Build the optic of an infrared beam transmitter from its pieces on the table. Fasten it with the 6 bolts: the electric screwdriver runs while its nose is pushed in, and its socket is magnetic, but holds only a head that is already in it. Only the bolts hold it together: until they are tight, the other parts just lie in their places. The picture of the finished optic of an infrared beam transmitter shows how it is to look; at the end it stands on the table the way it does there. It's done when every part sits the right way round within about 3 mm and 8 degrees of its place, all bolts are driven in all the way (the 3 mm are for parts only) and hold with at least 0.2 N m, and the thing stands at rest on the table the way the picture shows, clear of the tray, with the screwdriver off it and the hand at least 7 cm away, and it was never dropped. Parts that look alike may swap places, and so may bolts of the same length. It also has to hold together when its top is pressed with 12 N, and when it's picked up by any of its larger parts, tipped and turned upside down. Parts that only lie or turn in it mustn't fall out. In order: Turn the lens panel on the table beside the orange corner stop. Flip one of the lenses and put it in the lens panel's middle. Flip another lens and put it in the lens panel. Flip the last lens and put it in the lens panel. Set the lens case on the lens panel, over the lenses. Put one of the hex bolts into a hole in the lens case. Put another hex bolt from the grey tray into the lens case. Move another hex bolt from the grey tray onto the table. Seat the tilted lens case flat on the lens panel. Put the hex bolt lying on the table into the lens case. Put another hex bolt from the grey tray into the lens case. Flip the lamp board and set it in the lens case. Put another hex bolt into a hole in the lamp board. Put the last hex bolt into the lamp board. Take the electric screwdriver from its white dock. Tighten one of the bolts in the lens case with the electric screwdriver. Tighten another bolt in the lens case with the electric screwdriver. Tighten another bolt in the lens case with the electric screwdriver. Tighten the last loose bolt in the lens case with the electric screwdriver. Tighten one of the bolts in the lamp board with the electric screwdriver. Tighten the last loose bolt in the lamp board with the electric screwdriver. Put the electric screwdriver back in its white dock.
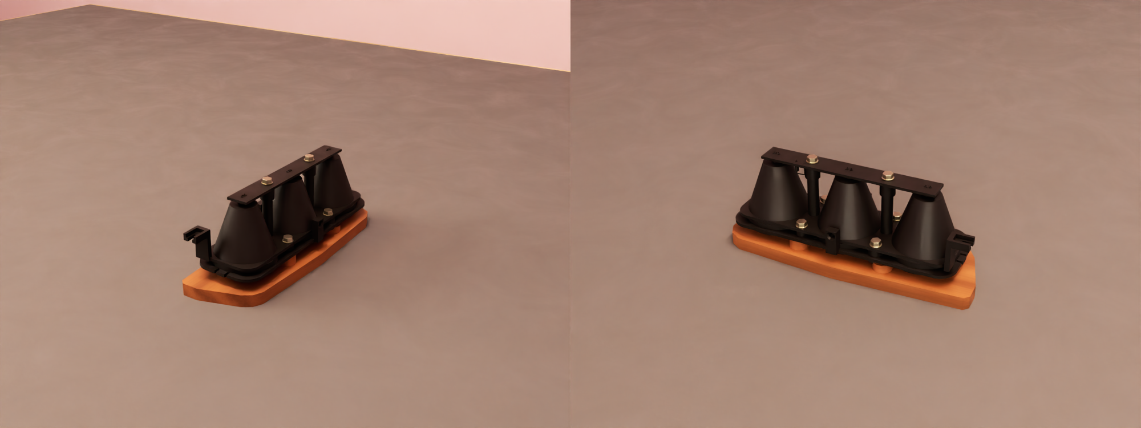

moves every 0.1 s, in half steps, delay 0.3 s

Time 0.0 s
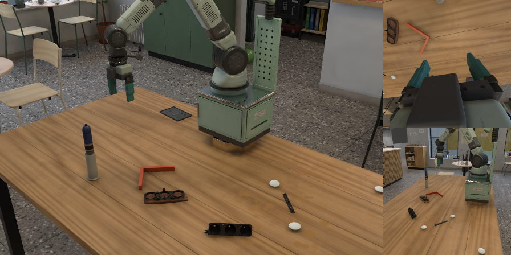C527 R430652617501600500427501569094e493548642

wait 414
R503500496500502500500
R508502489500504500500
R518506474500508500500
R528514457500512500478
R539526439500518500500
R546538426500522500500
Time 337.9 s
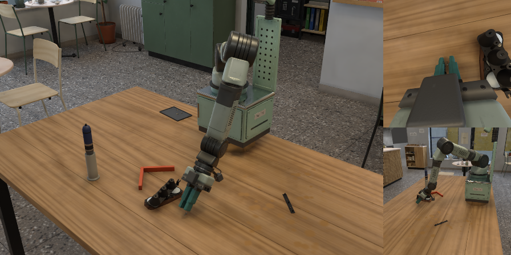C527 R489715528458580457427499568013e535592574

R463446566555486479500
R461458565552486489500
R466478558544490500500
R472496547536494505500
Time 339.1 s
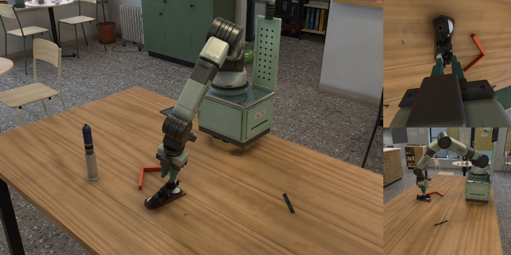C527 R476701550483596524417473550024e523586578

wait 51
R500502500
R500506500
R498510502
R497514504
R497518504500498500500
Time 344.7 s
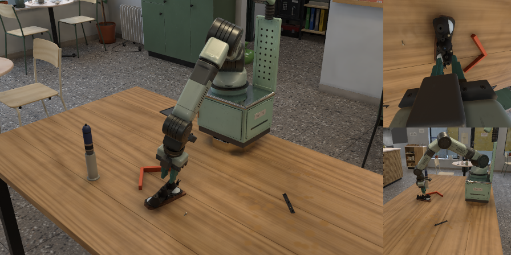C527 R476701550483596524417473550024e523586578

R497520504
R495520505
R495516505
R497512504
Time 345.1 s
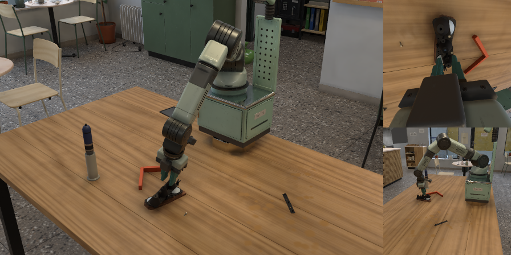C527 R475704551483596524417473549024e523587577

R500510502
R500508502
hold
R500502500
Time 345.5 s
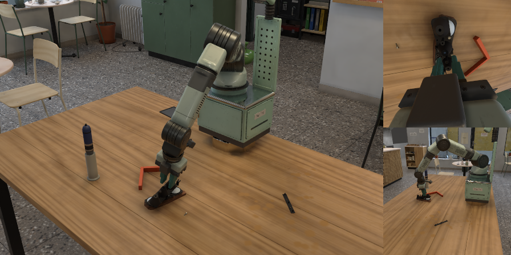C527 R474707552483596524417473549024e522590576

R500500500500500500476
R500500500
hold
hold
hold
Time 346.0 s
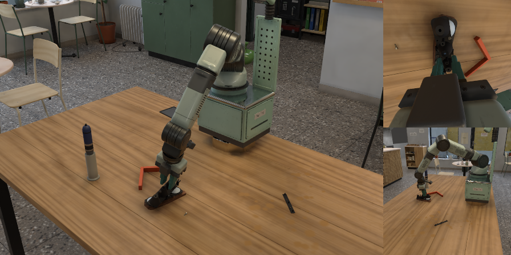C527 R474708552483596524417473549024e521590576

hold
hold
hold
hold
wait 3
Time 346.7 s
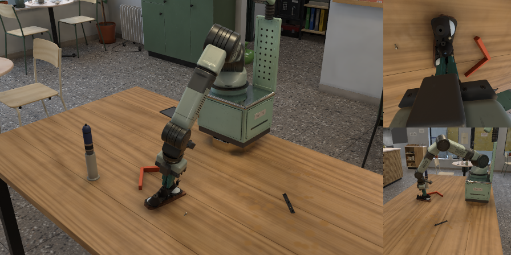C527 R474708552483596524417473549008e521590576

hold
hold
hold
hold
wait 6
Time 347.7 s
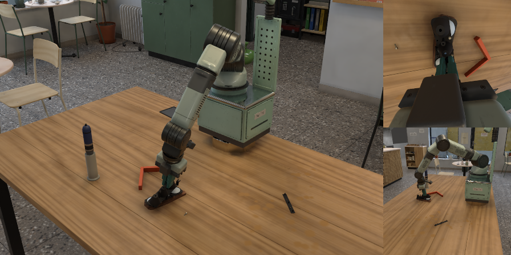C527 R474708552483596524417473549008e521590576

hold
hold
hold
hold
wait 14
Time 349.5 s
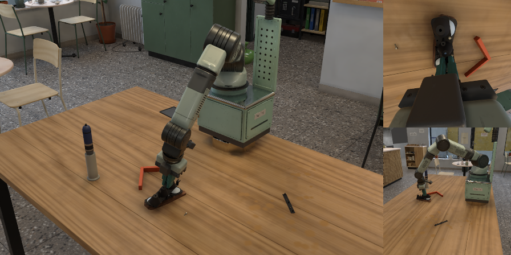C527 R474708552483596524417473549008e521590576

hold
hold
hold
hold
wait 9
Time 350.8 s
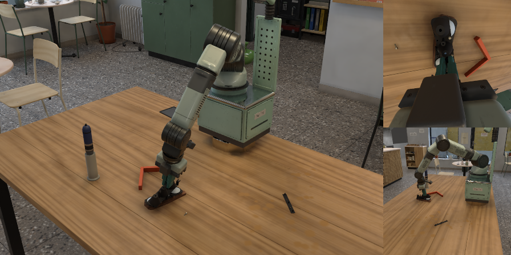C527 R474708552483596524417473549008e521590576

hold
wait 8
R500496500
R500492500
R500490500
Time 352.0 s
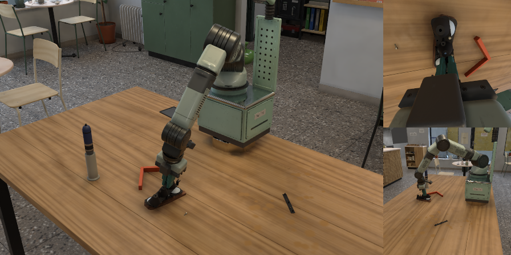C527 R474708552483596524417473549008e521590576

R500486500
R500484500498504500500
R500484502494508497500
R497488506491514495500
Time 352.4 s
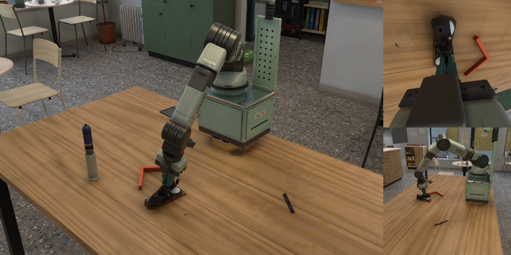C527 R474707552483596524417473549008e522589576

R497492508487520492500
R497498510483524492500
R495498509481526491500
R497498510481526491500
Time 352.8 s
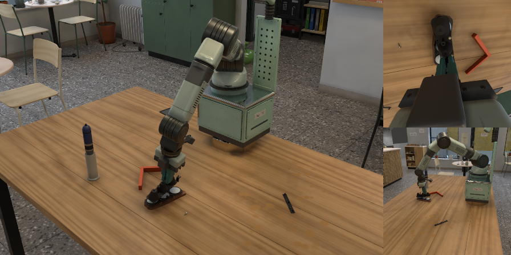C527 R474704553487597520420478556008e520586578

R497498510481524491500
R497498510483522492500
R497498508487518492500
R499498504493512495500
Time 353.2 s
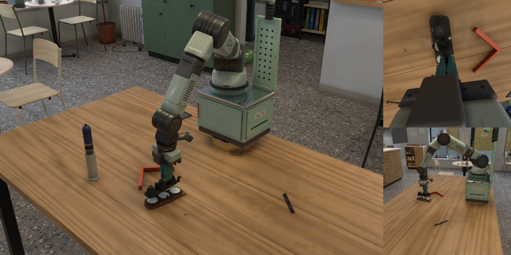C527 R473704554496600509431490572008e513581583

R500500500496506497500
R500500500498502500500
hold
hold
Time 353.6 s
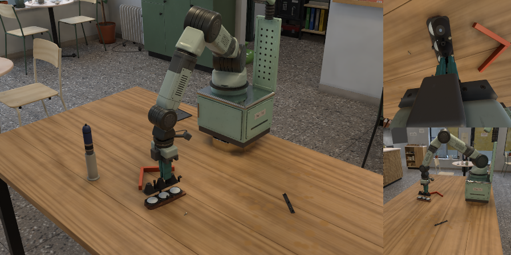C527 R473703556500600501439500580008e507578587

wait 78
R502502498498500498500
R505504495495500495500
R507508493491500493500
R507510491487500490500
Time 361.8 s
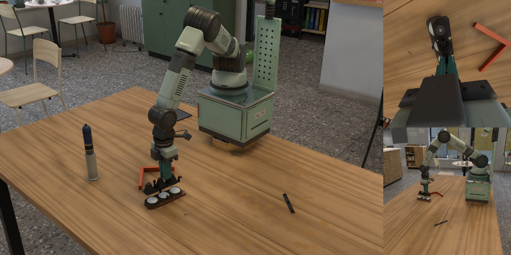C527 R473703556500600500440500580008e506577588

R507510491487500490500
R505510491491500493500
R503510494495500495500
R502508498
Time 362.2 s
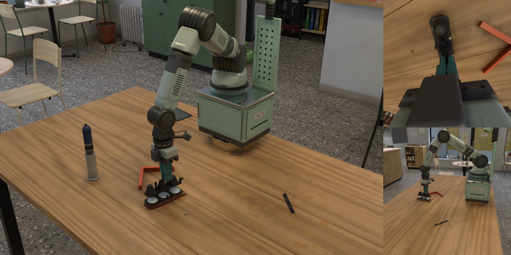C527 R474705554505600495440507580008e501578590

R500506500
R500506500
hold
R498502502502500502500
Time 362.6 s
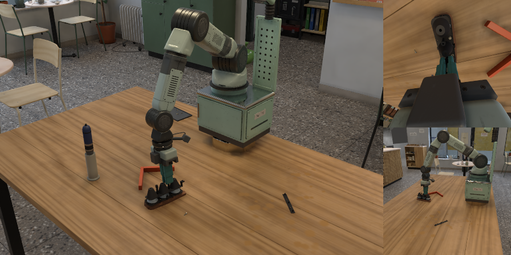C527 R475707553509599490440513579008e496579592

R498502502504500503500
R500504500507500505500
R500502498507500507500
R502500498507500505500
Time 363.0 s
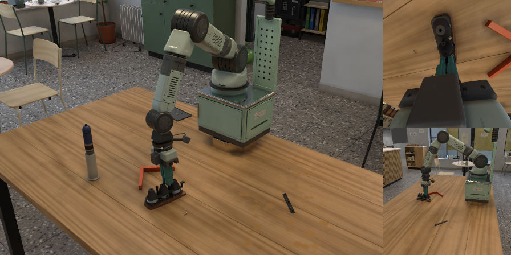C527 R475708553509599490440513579008e496579591

R500500500504500503500
hold
hold
hold
